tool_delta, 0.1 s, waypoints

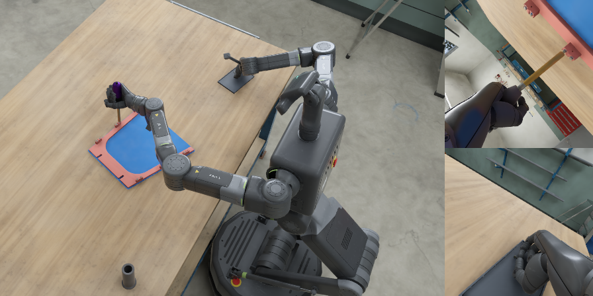R 260 1635 1612, -23 97 10, 29 -3 96, 0, tips 18 41 103, 19 54 105, 7 45 63, -10 43 56, -22 42 51. L -280 1467 1255, -98 9 -16, 15 -14 -98, 0, tips 36 -63 103, 20 -36 71, 5 -34 71, -9 -30 66, -21 -29 64. Base. Camera 1631, 10 80 59, 99 -12 0

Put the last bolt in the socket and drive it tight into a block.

R496499508500499500500t503513492i503488492m500499501r500500500l500500500 L499499500500500500500t499499500i501492486m500491486r498488489l500490482 B500500500
